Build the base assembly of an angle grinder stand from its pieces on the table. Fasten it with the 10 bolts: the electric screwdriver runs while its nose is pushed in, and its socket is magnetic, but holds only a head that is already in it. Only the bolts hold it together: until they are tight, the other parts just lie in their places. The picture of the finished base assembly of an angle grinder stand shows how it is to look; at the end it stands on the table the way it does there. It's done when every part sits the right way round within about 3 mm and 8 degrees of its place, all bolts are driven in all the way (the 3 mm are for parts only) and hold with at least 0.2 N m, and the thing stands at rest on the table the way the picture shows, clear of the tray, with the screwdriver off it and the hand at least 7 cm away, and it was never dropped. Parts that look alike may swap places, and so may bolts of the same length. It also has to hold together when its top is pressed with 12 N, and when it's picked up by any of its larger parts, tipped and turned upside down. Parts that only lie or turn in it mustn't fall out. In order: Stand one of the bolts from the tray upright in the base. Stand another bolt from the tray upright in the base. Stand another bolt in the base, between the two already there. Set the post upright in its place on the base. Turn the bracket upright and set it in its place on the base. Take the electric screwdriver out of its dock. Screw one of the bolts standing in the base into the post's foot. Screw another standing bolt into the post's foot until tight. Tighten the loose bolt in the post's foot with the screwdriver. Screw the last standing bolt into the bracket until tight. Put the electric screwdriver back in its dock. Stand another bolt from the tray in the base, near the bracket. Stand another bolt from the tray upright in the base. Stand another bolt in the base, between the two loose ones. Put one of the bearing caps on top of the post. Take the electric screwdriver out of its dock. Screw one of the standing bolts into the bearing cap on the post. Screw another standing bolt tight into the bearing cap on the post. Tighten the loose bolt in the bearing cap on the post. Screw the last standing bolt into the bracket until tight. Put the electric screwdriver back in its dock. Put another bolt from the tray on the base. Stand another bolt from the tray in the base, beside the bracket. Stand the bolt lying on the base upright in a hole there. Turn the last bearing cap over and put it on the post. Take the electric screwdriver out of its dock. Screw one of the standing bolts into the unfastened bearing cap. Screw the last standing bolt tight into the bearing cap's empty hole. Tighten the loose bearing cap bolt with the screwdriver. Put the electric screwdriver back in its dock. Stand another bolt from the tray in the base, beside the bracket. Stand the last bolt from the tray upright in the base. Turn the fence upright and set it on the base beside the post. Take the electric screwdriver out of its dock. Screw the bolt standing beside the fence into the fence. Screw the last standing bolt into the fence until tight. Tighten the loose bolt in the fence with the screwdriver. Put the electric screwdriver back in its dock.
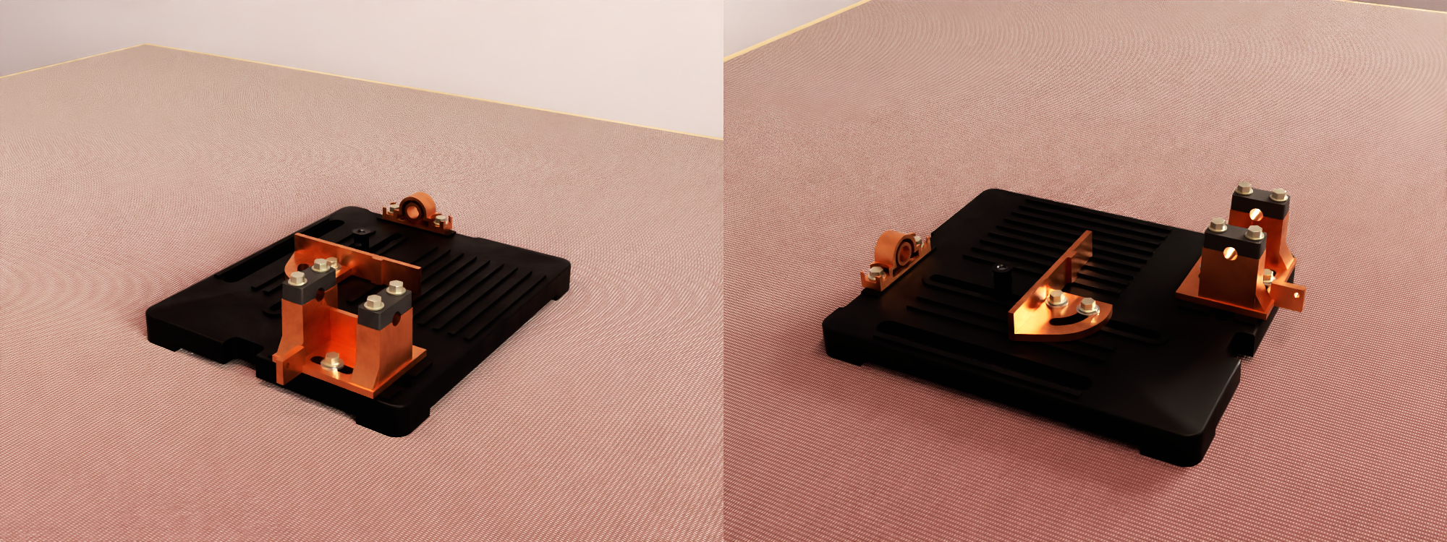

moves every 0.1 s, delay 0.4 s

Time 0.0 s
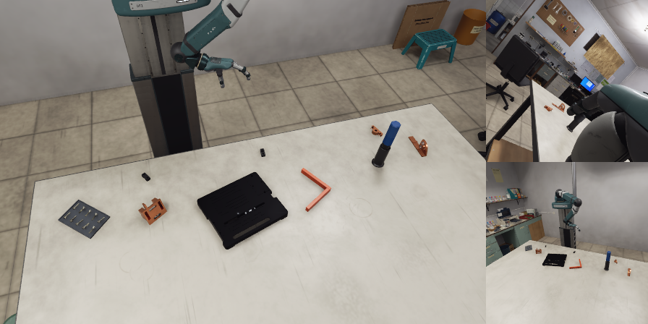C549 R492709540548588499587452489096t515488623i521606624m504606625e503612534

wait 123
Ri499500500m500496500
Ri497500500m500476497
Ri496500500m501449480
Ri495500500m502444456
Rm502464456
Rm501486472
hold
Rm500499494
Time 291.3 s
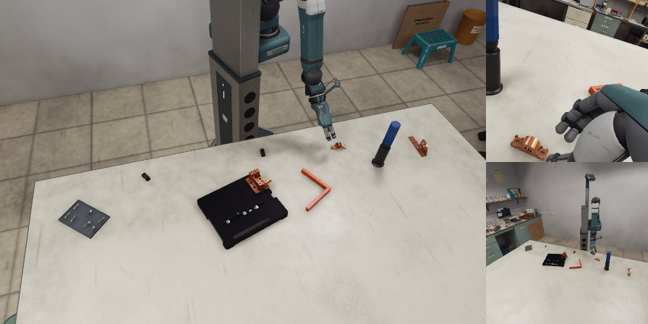C549 R587742497538592500496502400026t515527625i524567625m507567625e552613553

hold
hold
hold
hold
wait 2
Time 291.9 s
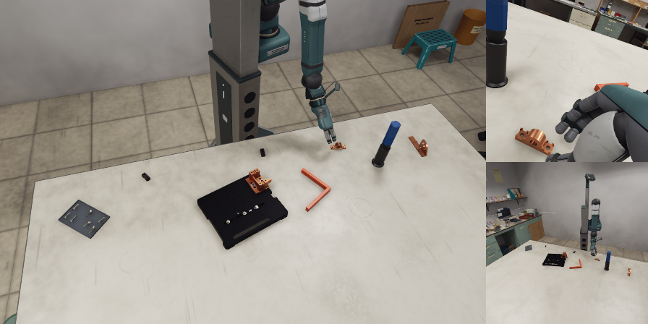C549 R588745497538593500498501400026t515527625i524567625m507567625e552614553

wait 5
R504499498500499500500
R509499496
R514501494499498500500
R517504493499497500500
R515510494
R511515496500499500500
R507518498
R504518499
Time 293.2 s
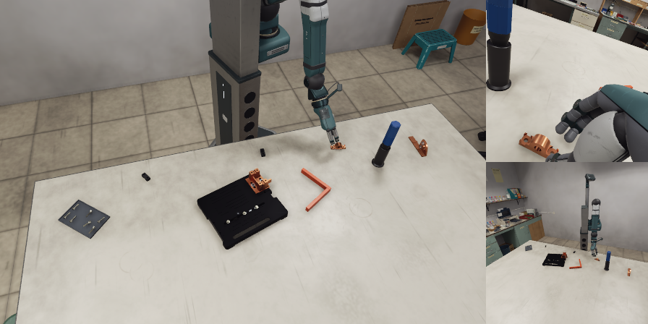C549 R592745495538593501500501400026t515527625i524567625m507567625e555616552

R502514500500500500500
R501509500
R501504500
R500501500499500500500
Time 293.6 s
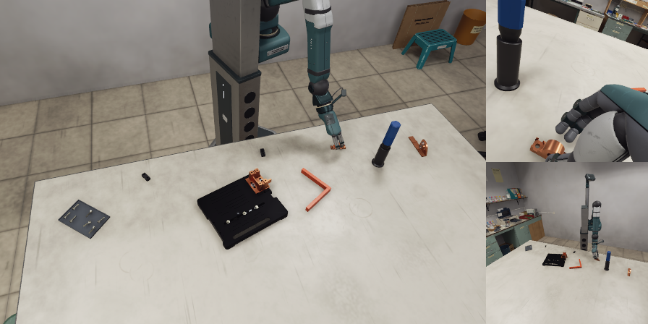C549 R596751494538593502502501400026t515527625i524567625m507567625e558622549

R500500501
hold
R500500500500500500500
R500500500
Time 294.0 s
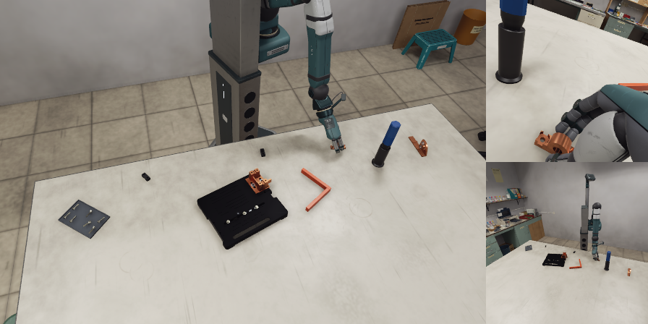C549 R597754493538592502502501400026t515527625i524567625m507567625e559624548

Rt500503500m500498500
Rt500506500i500496501m500495500
Rt500506500m500495500
Rt500506500i500495500m500495500
Rt500506500i500493500m500495500
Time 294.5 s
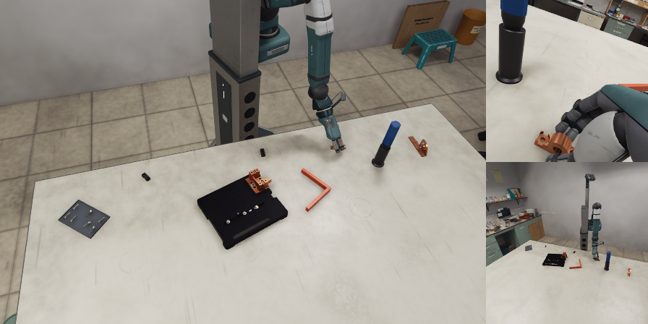C549 R597754493538592501503500400025t515527625i524567625m507567625e559624548

Rt500505500i500493500m500494500
Rt500501500i500494500m500499500
Rt500506498i499498499m500498499
Rt501511496i499497498m499496498
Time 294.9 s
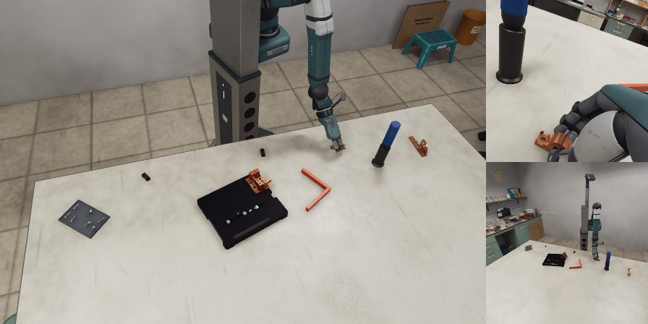C549 R597754493538592501503500400013t515534625i524562626m507561626e559624548

Rt501515495i498496497m499494497
Ri499494497
Rt501512496
Ri499494498
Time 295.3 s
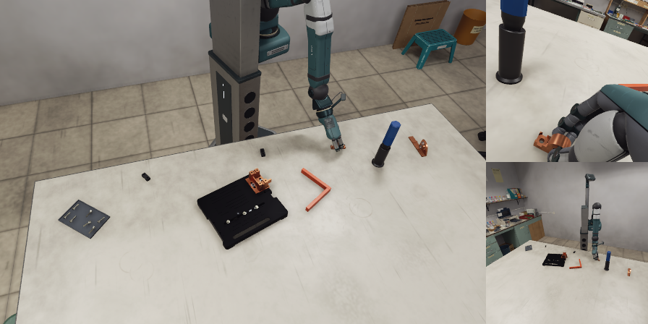C549 R597754494538592501503500400011t515534625i524560626m507560626e559624548

hold
R500499500
R500494500
R500488500
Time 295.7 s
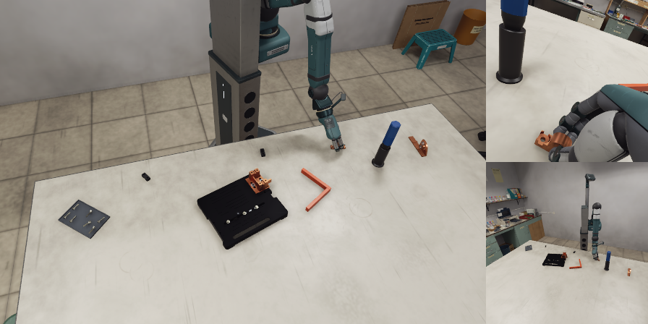C549 R597754494538592501503500400010t515535625i524560625m506560625e559624548

R500479500
R500474500
R500477500
R500485501
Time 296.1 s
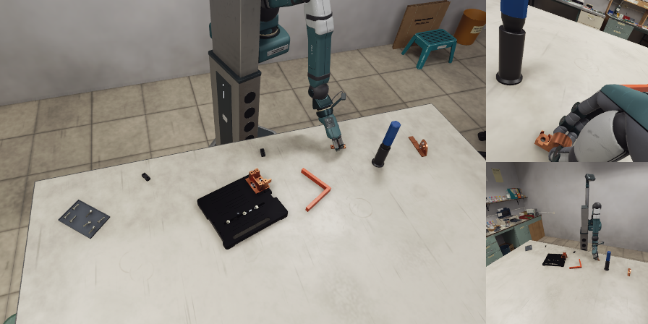C549 R597752494538592501503500400010t515535624i524560625m506560625e558622549

hold
R501498500
hold
hold
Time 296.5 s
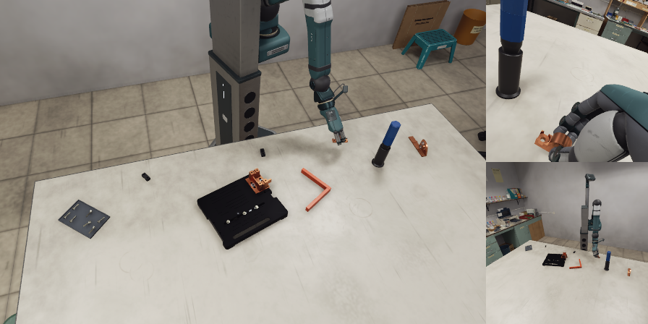C549 R596744494538592501503500400010t515535624i524560625m506560625e556615553

hold
Rt500512496
hold
hold
Rt501512496
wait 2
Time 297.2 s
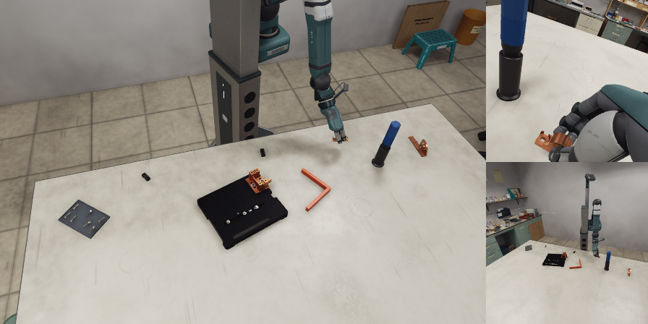C549 R597743494538592501503500400010t515535624i524560625m506560625e556615553

hold
hold
Rm500494497
B505500500
B511500500
B512500500
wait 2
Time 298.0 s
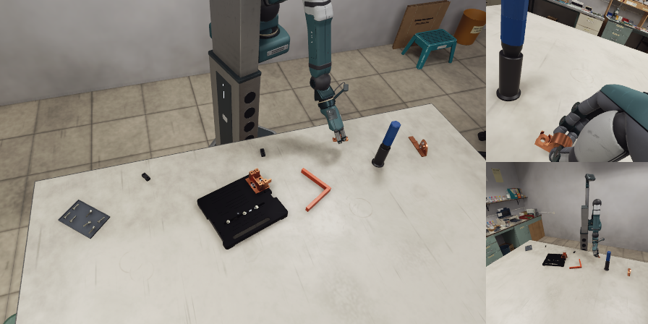C549 R597743494538592501503500400010t515535624i524560625m506560625e556615553

hold
hold
hold
hold
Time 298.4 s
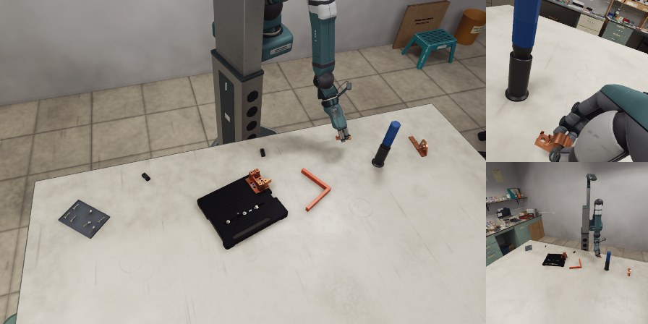C549 R600743496538592501503500400010t515535624i524560625m507560625e559615555

hold
hold
hold
hold
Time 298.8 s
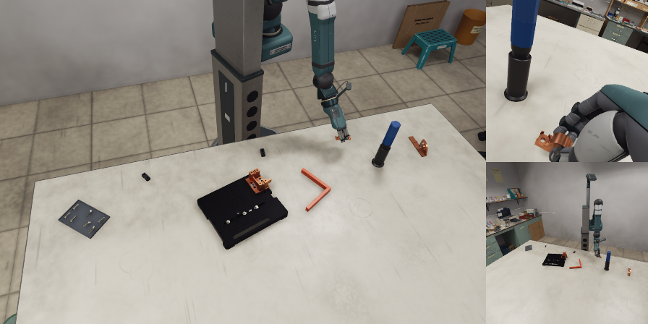C549 R600743496538592501503500400010t515535624i524560625m507560625e559615555

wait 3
R499501499
R497504498
R495509497500501500500
R494513496
R495517496500501501500
R495519497
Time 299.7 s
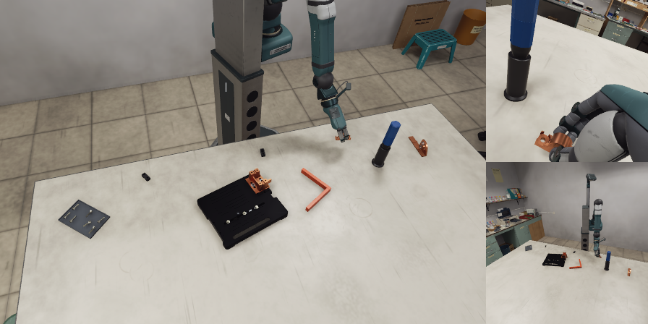C549 R599743495538592501503500400010t515535624i524560625m507560625e559616555

R497516498
R499511499t502512496
R500507500
hold
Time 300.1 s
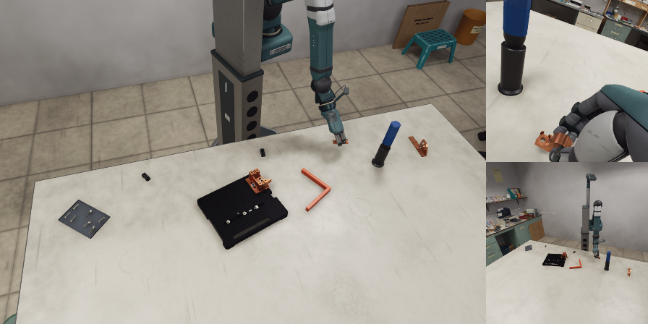C549 R597749494537593501501501400010t515535624i524560625m507560625e559621551

R500501500t501512496
hold
hold
hold
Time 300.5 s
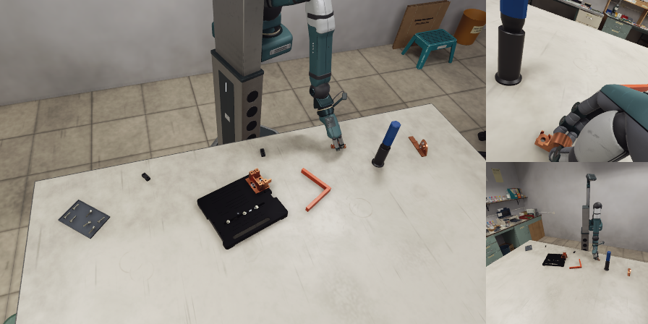C549 R597754493537593501501500400010t515535624i524560625m507560625e560623549

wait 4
Rt500507498i500497499m500496499
Rt500501500i500499500m500499500
Rt500498500i500502500m500502500
Rt500496500i500504500m500504500
Rt500493500i500507500m500507500
Rt500493500
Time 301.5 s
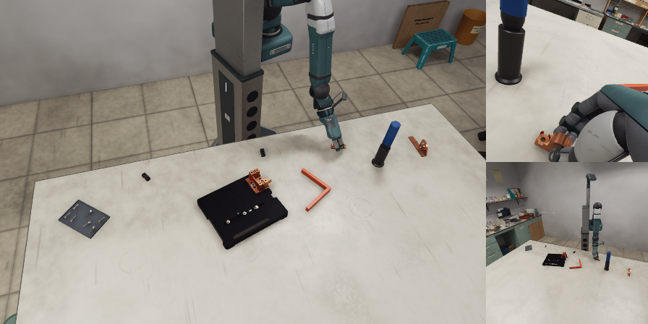C549 R597754493537593501501500400012t515534625i524561625m507561626e560623549

Rt500495500i500503500m500503500
Rt500498500
hold
hold
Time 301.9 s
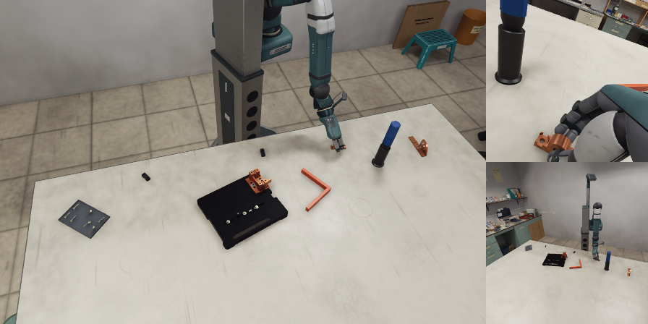C549 R597754493537593501501500400023t515528625i524567625m507567625e560623549

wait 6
R499497500
R498493501
R492487503500502500500
R485482507500503500500
R481482509500503500500
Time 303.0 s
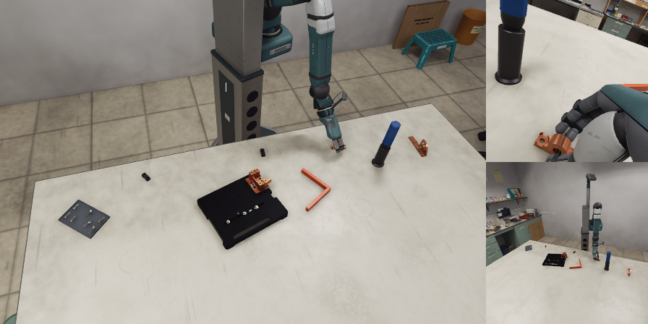C549 R597753493537593501501500400026t515526625i524567625m507567625e560623549

R482485509500503500500
R488492506
R495497502
hold
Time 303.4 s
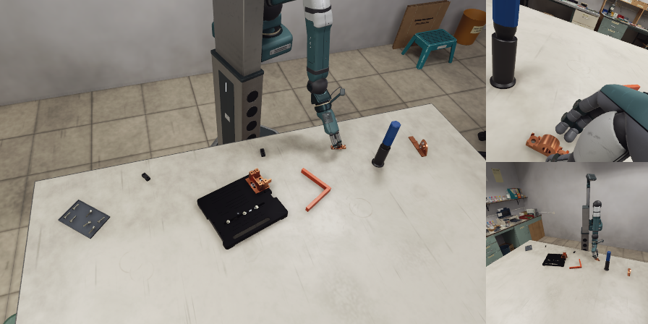C549 R592747496538593500498500400026t515526625i524567625m507567625e556617552

hold
hold
hold
hold
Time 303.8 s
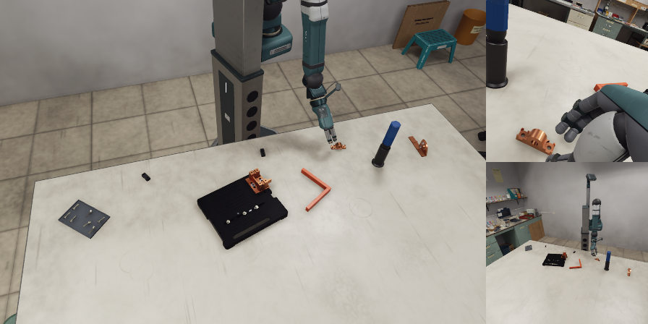C549 R589745497537593499497500400026t515526625i524567625m507567625e554614554

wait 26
R500499500
R499494500
R499489500
R499483500
R499480500
R500481500
R500486500
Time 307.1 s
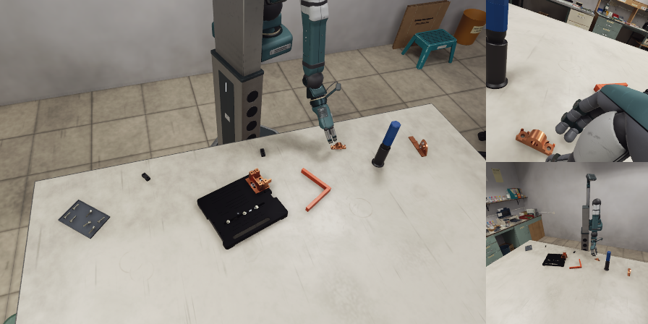C549 R588744497537593499497500400026t515526625i524567625m507567625e554613555

R500492500
hold
hold
hold
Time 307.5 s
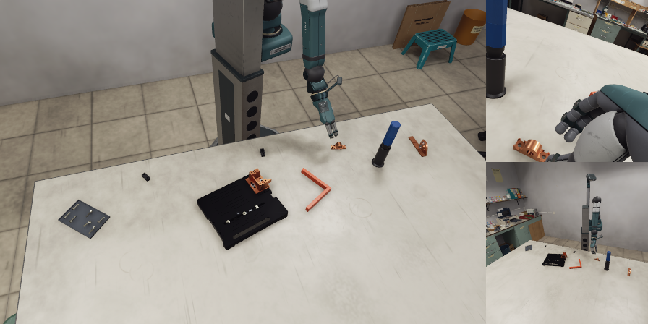C549 R588736497537593499496500400026t515526625i524567625m507567625e551608559

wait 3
B500500501
R502500501 B500500506
R505500503500499500500 B500500511
R506500504500498500500 B500500510
R503500502500499500500 B497500505
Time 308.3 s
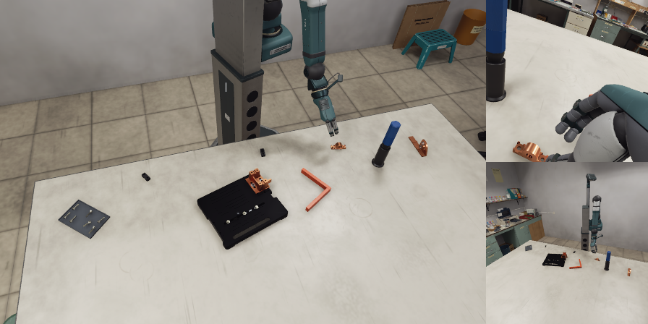C549 R588735497537593499496500400026t515526625i524567625m507567625e551607560

R498500499500501500500 B493500501
R495500496 B491500500
R495500496 B495500498
R496500497500501500500 B499500493
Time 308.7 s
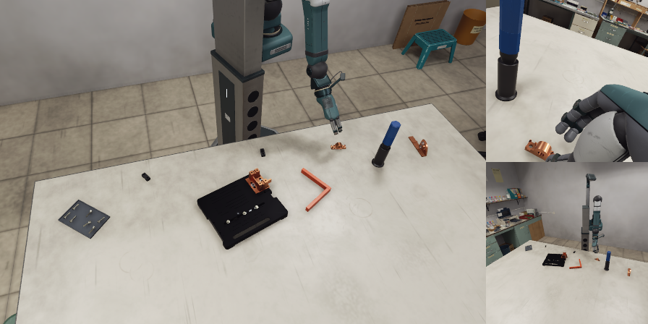C549 R592735500537593500500500400026t515526625i524567625m507567625e553607561

R495500497500502500500 B501500488
R493500496 B500500490
R497500498
R503500503500499500500
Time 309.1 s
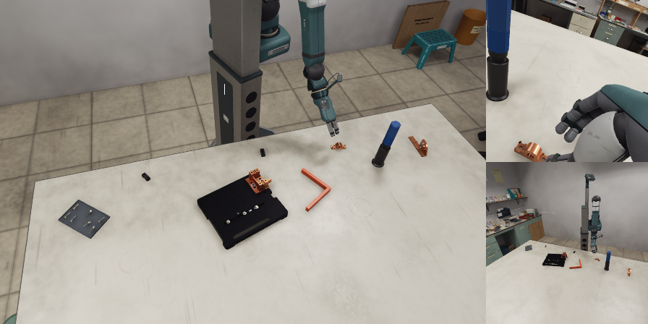C549 R588735497537593500498500400026t515526625i524567625m507567625e550607559

R506500504
R504500503500499500500
hold
hold
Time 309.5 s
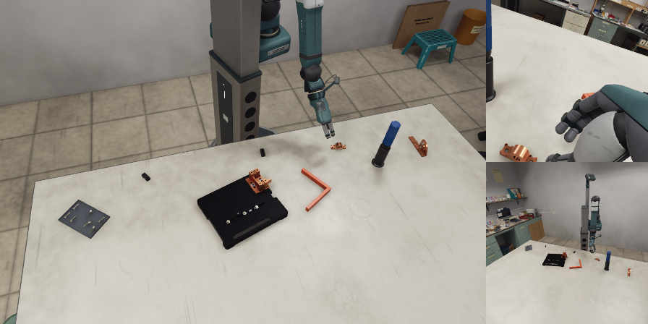C549 R585735495537593499495500400026t515526625i524567625m507567625e549607558

hold
hold
hold
hold
hold
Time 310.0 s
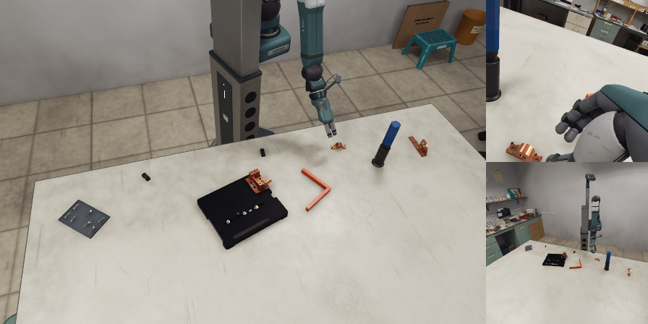C549 R586735496537593499496500400026t515526625i524567625m507567625e549607558

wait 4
R501504501
R502510502
R503516502
R505519502500499500500
R505517503
R504513502
R502507501500500499500
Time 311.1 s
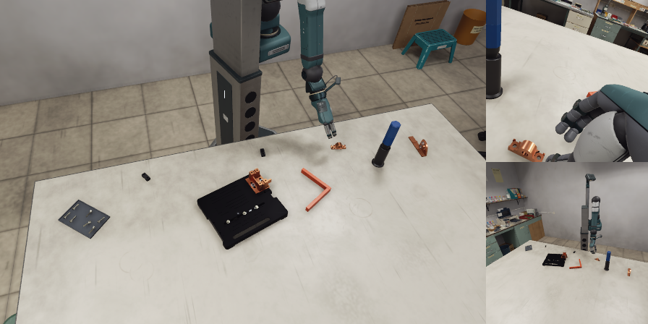C549 R587739496538593499497501400026t515526625i524567625m507567625e551610556

hold
hold
hold
R500500500
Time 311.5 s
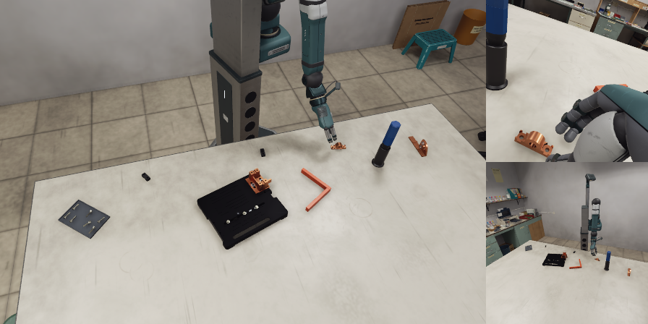C549 R588744497538593500497501400026t515526625i524567625m507567625e553614553

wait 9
R501500499
R505500498500499500500
R510501495
R515503493500498500500
R516506492500497500500
R513513495
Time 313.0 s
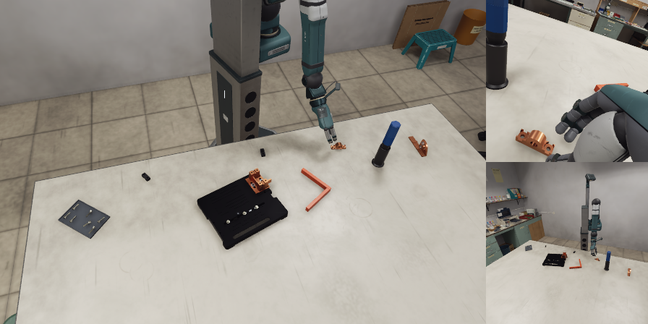C549 R589744497538592500497501400026t515526625i524567625m507567625e553614553

R509518497
R505519499500499500500
R503516499
R501511500
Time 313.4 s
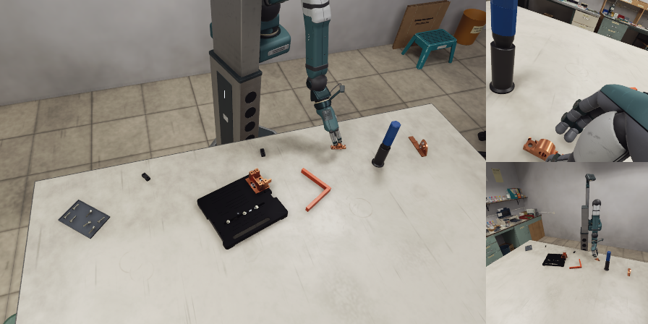C549 R594746494538593501501501400026t515526625i524567625m507567625e556618551

R500507501
hold
R500501500
Rm499500500
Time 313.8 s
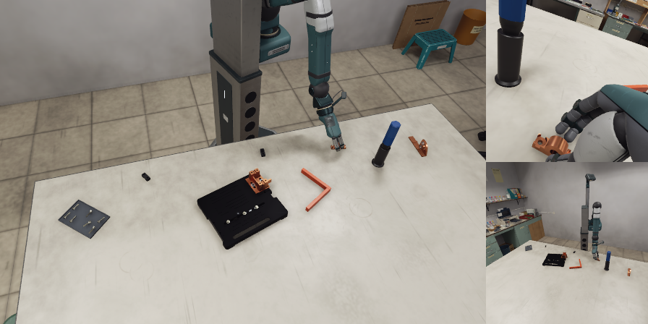C549 R597753493538593502502501400026t515526625i524567625m507567625e559623548

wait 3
Rt500506500i500496500m500496500
hold
Rt500506500i500495500m500495500
Rt500506500i500495500m500495500
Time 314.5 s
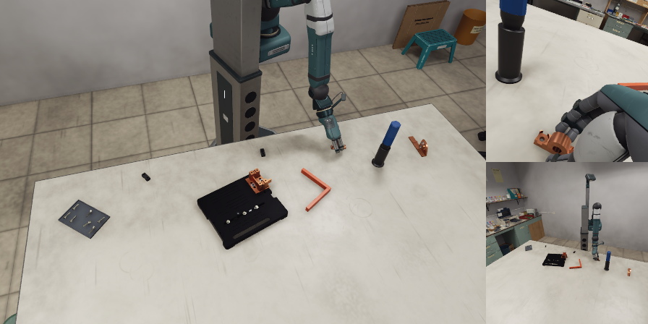C549 R597754494538592501502501400026t515526625i524567625m506567625e559624548

Rt500505500i500495500
Rt500505500i500495500m500495500
Rt500503499i500499500m500499500
Rt501508497i499498499m500498499
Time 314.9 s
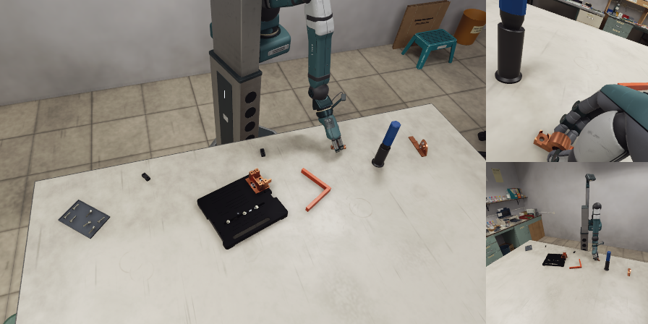C549 R597754494538593501502501400014t515533625i524562625m506562625e559624548

Rt501512496i499496498m500496498
Rt501512496i499495498
Rt501512496i499493498m499494498
hold
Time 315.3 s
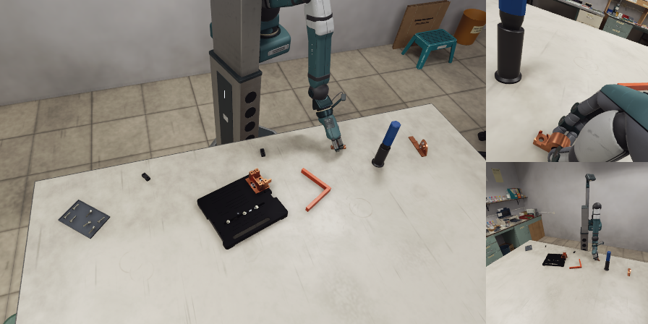C549 R596754493538593501502501400012t515534625i524561626m507561625e559624548

hold
hold
hold
hold
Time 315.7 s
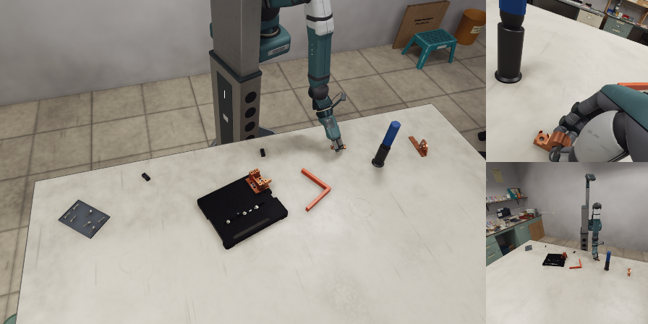C549 R597754494538593501502501400010t515536624i524560626m506561625e559624548

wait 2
R500498501
R500493501
R501485500
R501476499
R501475499
R500480500
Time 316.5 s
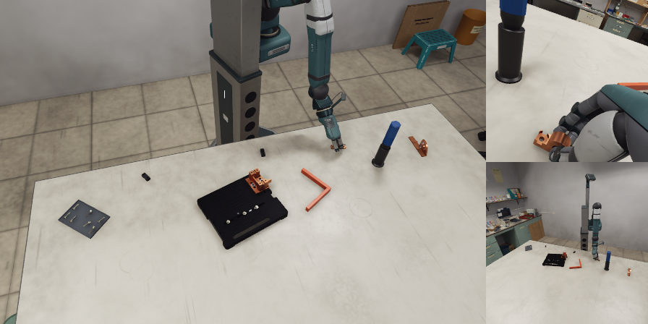C549 R597753494538593502502501400010t515536624i524560626m506561625e559623548

R500488501
Rt501511497
hold
hold
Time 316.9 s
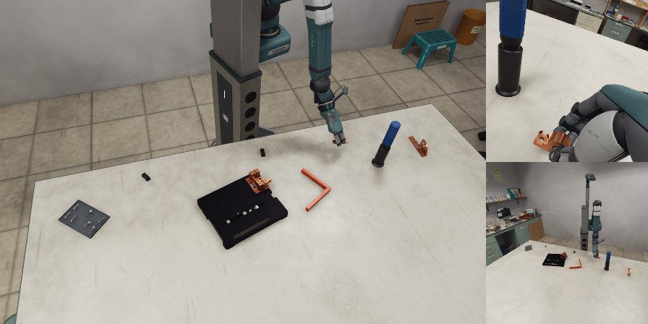C549 R597745494538592501502501400010t515536624i524560626m506561625e556616553

hold
Rt501512496
hold
hold
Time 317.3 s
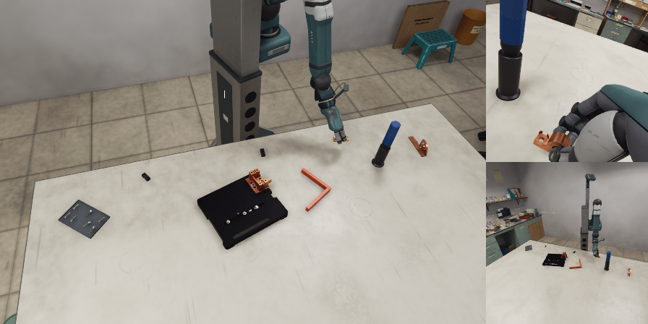C549 R597743494538592502502501400010t515535625i524560625m506561625e556615553

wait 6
R499503499
R498508498
R498514498499500500500
R498518498
R497520499499501500500
R498517500
